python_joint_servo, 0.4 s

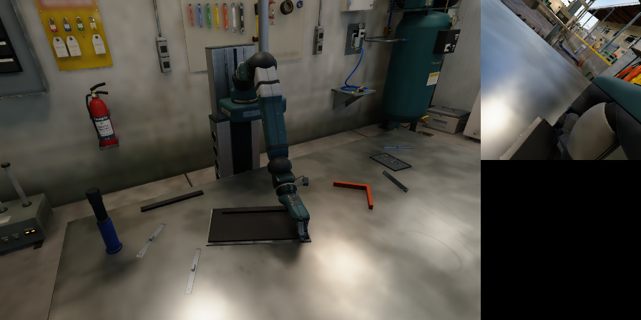R joints 14 67 84 -26 0, 748 -157 13, 30 -7 -95, 92 -24 31, 0, tips 21 44 80, 17 46 124, 6 44 75. Torso joints 645. Base. Camera 1212 -543 600, -81 35 -47, 42 91 -5
arm.servo_j([0.246, 1.170, 1.460, -0.451, 0.006])
arm.gripper.move(0.000)
arm.move_thumb(0.021, 0.044, 0.080)
arm.move_index(0.017, 0.046, 0.124)
arm.move_middle(0.006, 0.044, 0.075)
torso.move(0.645)
base.move(0.000, 0.000, 0.000)

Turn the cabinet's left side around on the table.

arm.servo_j([0.241, 1.155, 1.511, -0.485, 0.007])
arm.move_thumb(0.021, 0.044, 0.081)
arm.move_index(0.017, 0.049, 0.125)
arm.move_middle(0.006, 0.044, 0.074)
